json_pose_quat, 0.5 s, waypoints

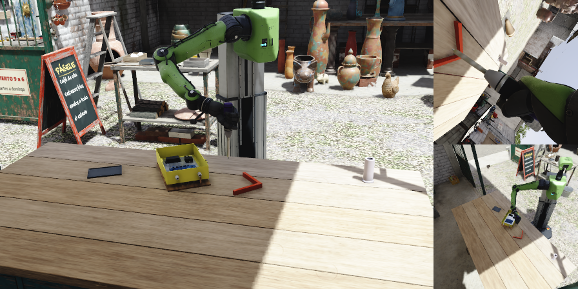R 502 -403 1034, 98 -12 -16, 9 98 -18, 0, tips 36 65 102, 20 35 72, 5 34 71, -9 30 67. Base. Camera 1905 -1214 1590, -83 43 -37, 47 88 -3
{"arm": {"position": [0.502, -0.403, 1.034], "rotation": [0.640, -0.025, 0.761, -0.099], "gripper": 0.000, "thumb": [0.036, 0.065, 0.102], "index": [0.020, 0.035, 0.072], "middle": [0.005, 0.034, 0.071], "ring": [-0.009, 0.030, 0.067]}, "base": [0.000, 0.000, 0.000]}

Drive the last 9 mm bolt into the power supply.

{"arm": {"position": [0.503, -0.393, 1.040], "rotation": [0.639, -0.029, 0.762, -0.099], "thumb": [0.034, 0.074, 0.097], "index": [0.022, 0.042, 0.053], "middle": [0.005, 0.042, 0.055], "ring": [-0.011, 0.040, 0.051]}, "base": [0.000, 0.000, -0.286]}
